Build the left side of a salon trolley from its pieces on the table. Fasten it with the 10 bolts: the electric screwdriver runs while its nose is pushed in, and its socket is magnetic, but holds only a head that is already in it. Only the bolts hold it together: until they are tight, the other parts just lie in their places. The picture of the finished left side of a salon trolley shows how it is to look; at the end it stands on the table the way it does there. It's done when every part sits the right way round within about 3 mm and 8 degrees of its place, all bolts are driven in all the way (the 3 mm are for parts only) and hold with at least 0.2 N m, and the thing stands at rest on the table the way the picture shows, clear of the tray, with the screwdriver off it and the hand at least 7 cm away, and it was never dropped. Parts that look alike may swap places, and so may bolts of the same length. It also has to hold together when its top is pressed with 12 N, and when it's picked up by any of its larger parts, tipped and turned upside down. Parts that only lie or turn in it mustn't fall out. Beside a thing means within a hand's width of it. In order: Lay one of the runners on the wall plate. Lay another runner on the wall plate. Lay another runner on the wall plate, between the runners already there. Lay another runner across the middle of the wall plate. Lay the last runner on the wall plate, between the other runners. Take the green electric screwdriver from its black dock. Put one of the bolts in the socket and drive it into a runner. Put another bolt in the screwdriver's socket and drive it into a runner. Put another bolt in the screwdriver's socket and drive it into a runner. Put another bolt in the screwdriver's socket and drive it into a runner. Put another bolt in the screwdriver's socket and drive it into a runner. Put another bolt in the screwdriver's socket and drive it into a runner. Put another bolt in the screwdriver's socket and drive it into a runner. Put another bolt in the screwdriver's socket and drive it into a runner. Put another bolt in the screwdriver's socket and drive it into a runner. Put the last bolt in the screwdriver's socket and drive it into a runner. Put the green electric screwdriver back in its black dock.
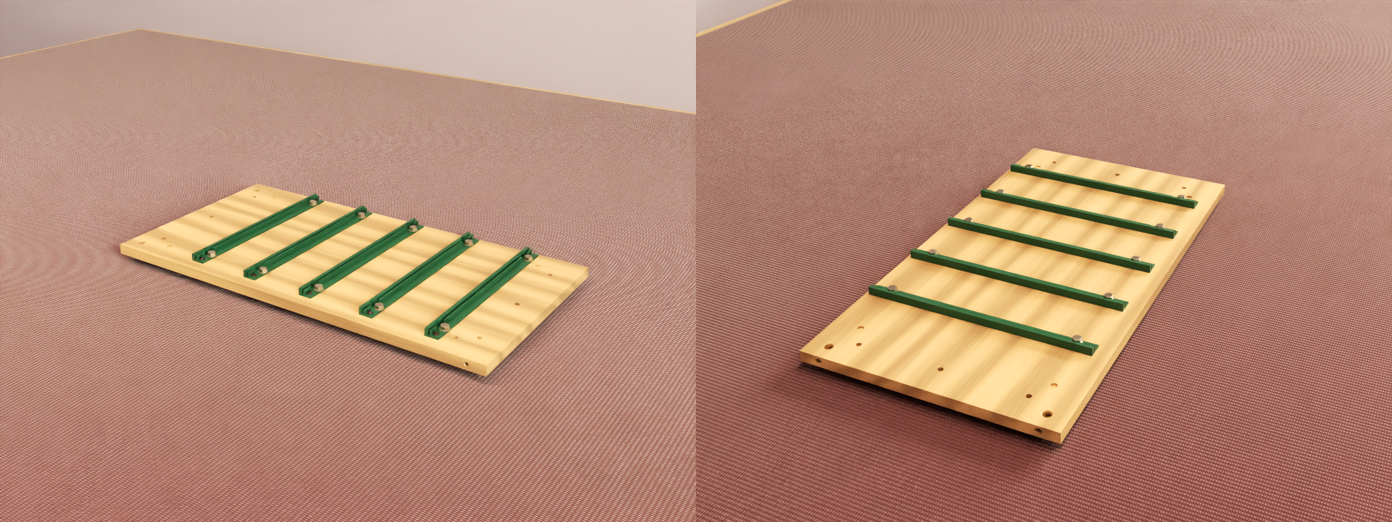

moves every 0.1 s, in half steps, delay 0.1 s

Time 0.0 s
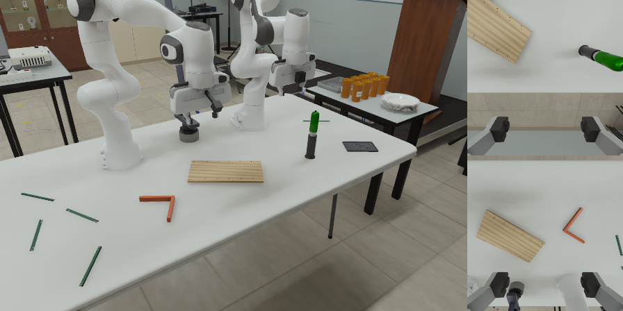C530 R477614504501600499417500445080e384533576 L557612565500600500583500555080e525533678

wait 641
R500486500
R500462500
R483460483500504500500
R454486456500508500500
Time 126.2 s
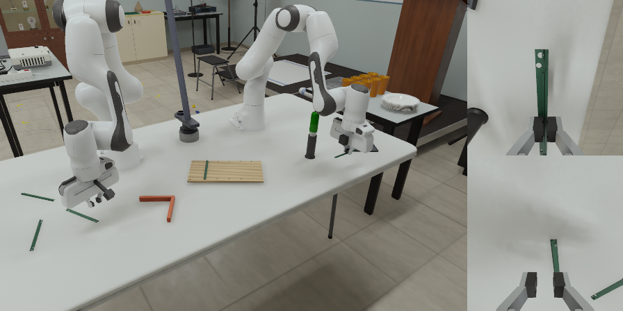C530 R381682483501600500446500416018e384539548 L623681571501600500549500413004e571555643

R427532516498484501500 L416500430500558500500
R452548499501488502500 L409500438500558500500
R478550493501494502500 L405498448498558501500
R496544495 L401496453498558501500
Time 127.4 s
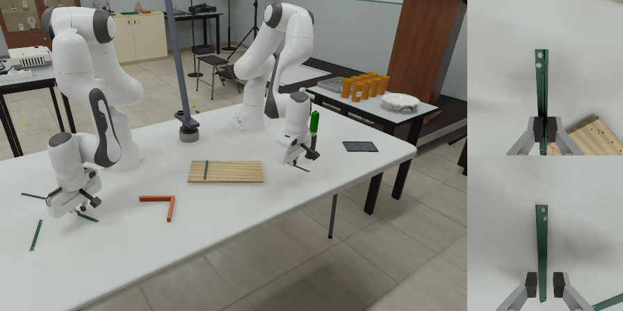C530 R367694486500600500456500410018e380545535 L562681547501600500433500426004e560553634

L390500526501558502500
L393504532500556503500
L398508538500556503500
L406514541500556500500
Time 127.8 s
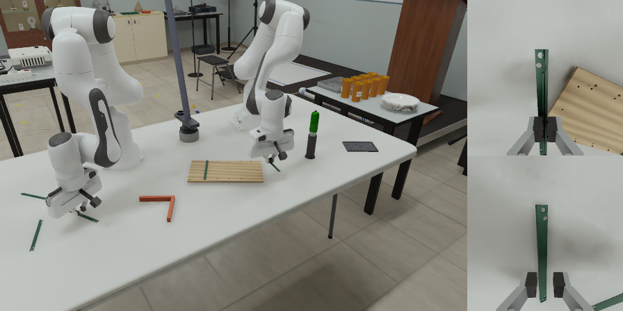C530 R367694486500600500456500410018e380545535 L536681553500600499406499465004e555551635

L422528533500550500500
L442542521501542502500
L467548508501524502500
L485542497
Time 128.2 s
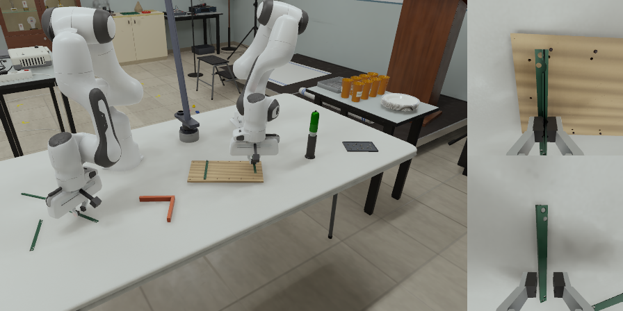C530 R367694486500600500456500410018e380545535 L522688559499600500400499499004e553552632

L496526495
L499510498500500500500
hold
hold
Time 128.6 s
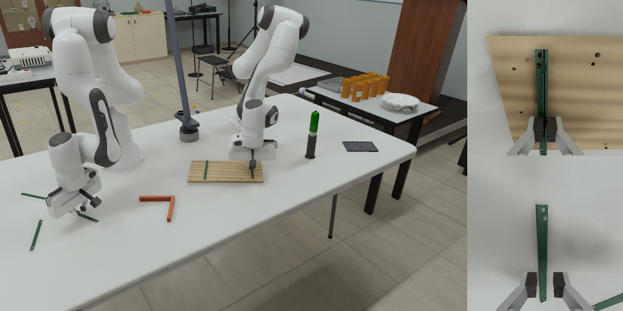C530 R367694486500600500456500410018e380545535 L521693558500600500400500500004e553556627

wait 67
R499500498
R496504495 L501502502
R492508491498500501500 L501504502
R494510490 L501504502
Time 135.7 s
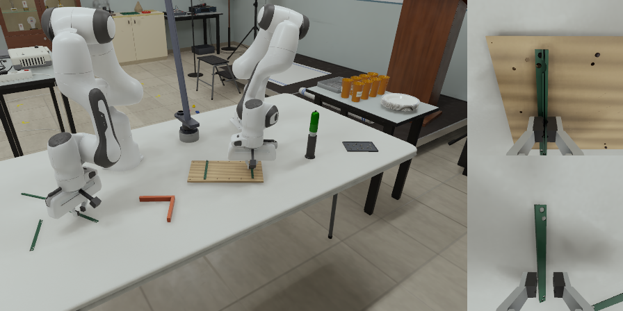C530 R367694485500600499456500410018e380546535 L521693559500600500400500500004e553556627

R495510491 L501504502
R497508497 L501506502
R499506498 L501508502
R500502500 L500506500
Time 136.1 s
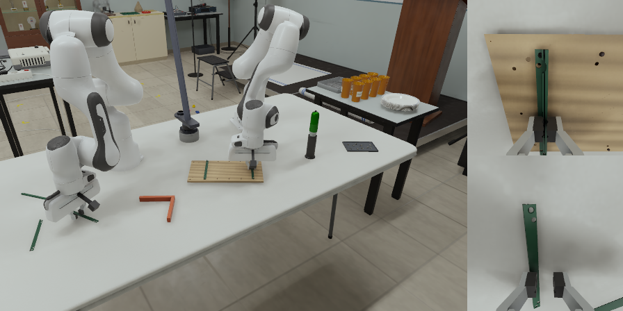C530 R366696484499600499456499410018e379547532 L521693559500600500400500500004e553556626

R503504503 L500506500
R504504507 L500504500
R506504510
R506504513
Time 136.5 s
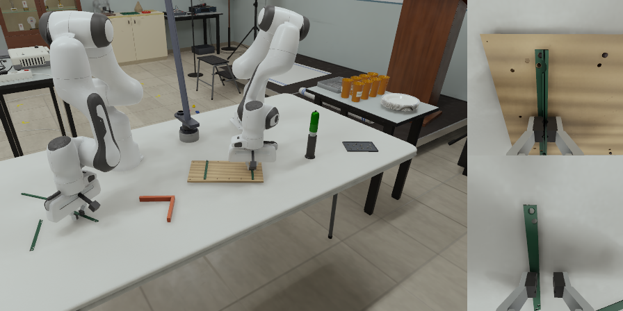C530 R366697484499600499456499410017e379548531 L521694559500600500400500500004e554557626

R507504515
R509504516
R509504516
R506496513
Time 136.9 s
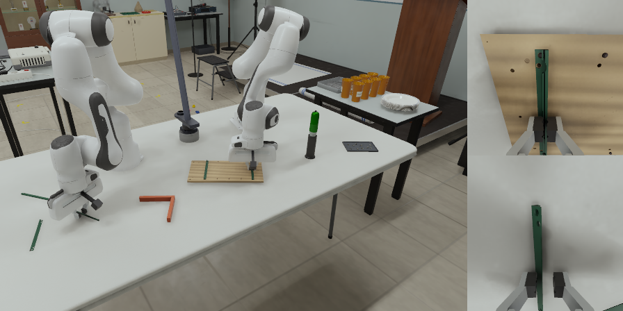C530 R368697487499600499456499410018e379547532 L521694559500600500400500500004e554557626

R506492513
R507494515
R507498515
R506500516
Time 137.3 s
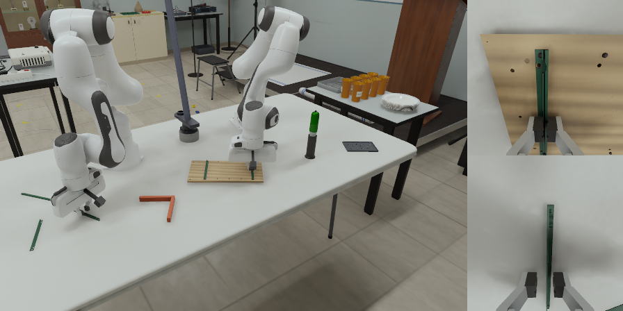C530 R369696489499600499456499410018e380546534 L521694559500600500400500500004e554557626

R507500515
R506498513
R504496507
R500496500
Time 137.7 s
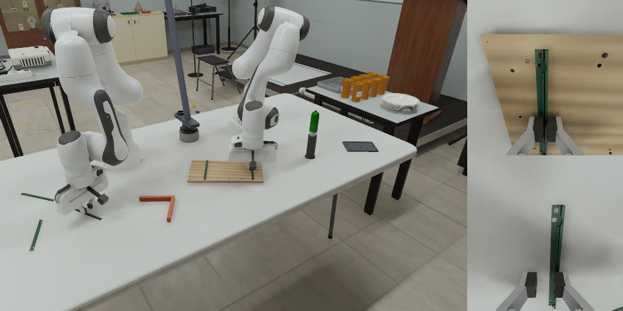C530 R371696493499600499456498410018e380546535 L521694559500600500400500500004e554557626

R496496493
R493496485
R491498484
R494500487
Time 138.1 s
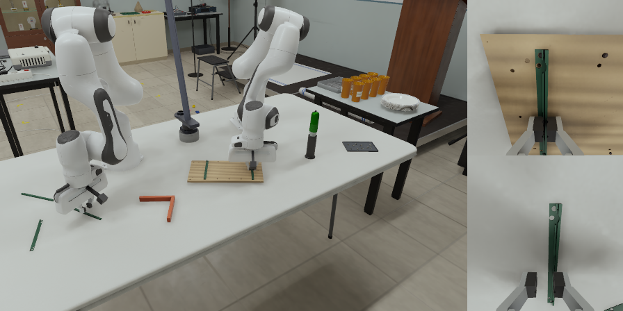C530 R370695492499600499456499410018e380545536 L521694559500600500400500500004e554557626

R498500491
R499500496
hold
hold
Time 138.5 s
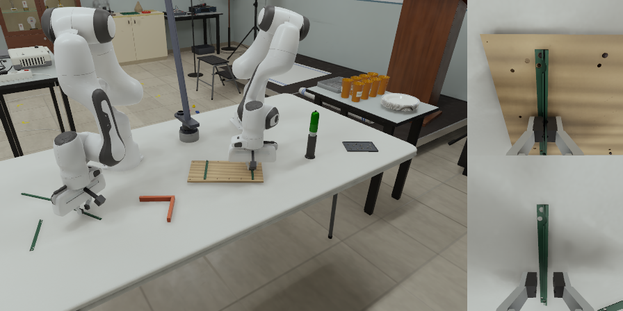C530 R369695490500600499456499410018e380545535 L521694559500600500400500500004e554557626

hold
Re470498505 Le517508501
hold
hold
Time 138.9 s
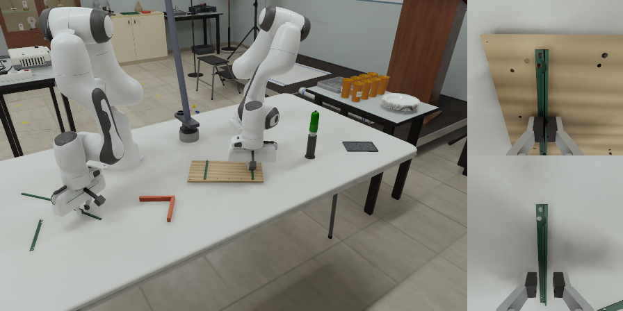C530 R369695490499600499456499410018e378545535 L521694559500600500400500500004e555557626

R502498499
hold
hold
R500500500
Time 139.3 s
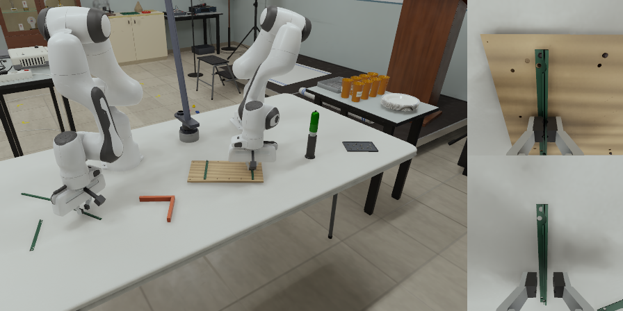C530 R369695490499600499456499410018e376545536 L521694559500600500400500500004e556558626

hold
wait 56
R500502500
R500506500
R500508500
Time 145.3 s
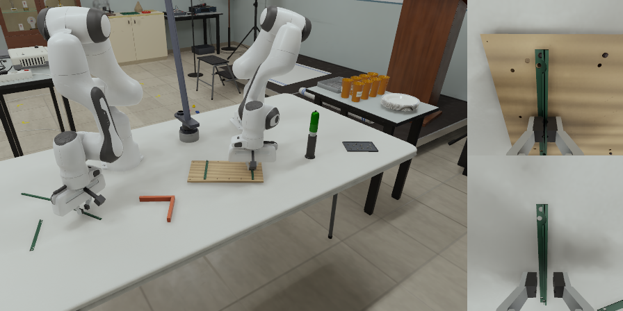C530 R369695490500600499456499410018e376545535 L521694559500600500400500500004e556558626

R500510500
R500508500
R500508500500500500495
hold
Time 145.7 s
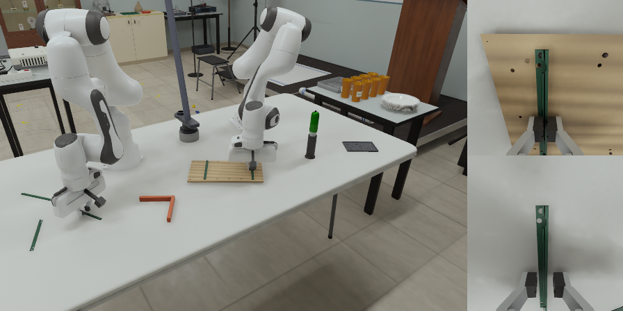C530 R369697490500600499456499410018e376547533 L521694559500600500400500500004e556558626

R498502501500500500495
R498500501500500500496
R500500500500500500497
hold
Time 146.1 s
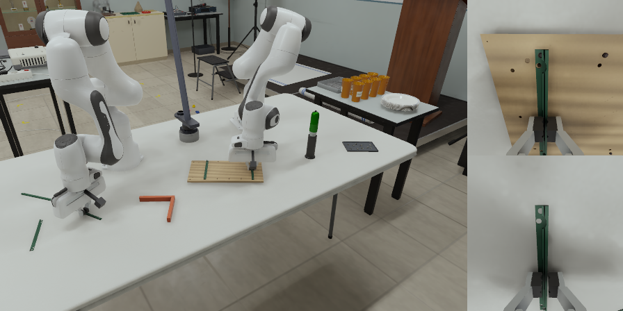C530 R369698490500600499456499410007e376547533 L521694559500600500400500500004e556558626

R500500500500500500497
hold
hold
R500500500500500500504
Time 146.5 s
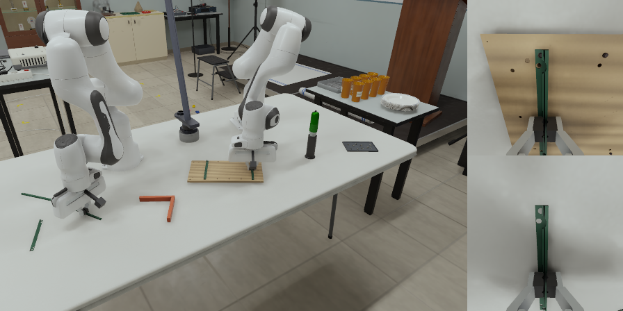C530 R369698490500600499456499410003e376547533 L521694559500600500400500500004e556558626

hold
hold
hold
hold
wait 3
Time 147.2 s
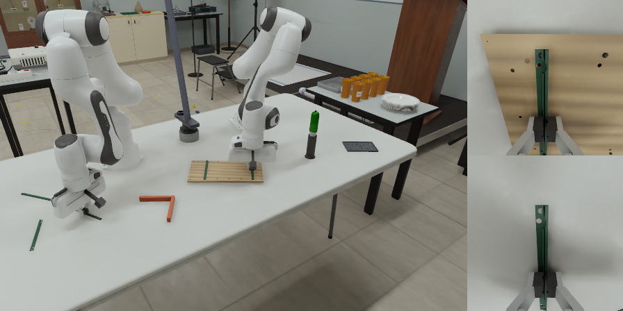C530 R369698490500600499456499410004e376547533 L521694559500600500400500500004e556558626

hold
hold
Re487500500
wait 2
R500500500
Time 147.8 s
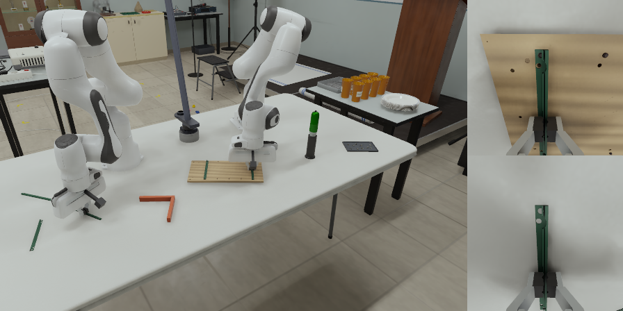C530 R369698489499600499456499410004e374547533 L521694559500600500400500500004e556558626

hold
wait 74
L500500500500500500518
hold
hold
